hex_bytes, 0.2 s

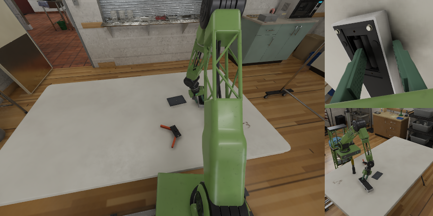R 316 726 729, 45 89 -4, -89 45 9, 43. Base. Head 2 48. Camera 747, 0 74 67, 100 0 0

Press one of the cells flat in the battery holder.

7F58027D9800800800963800800800800800
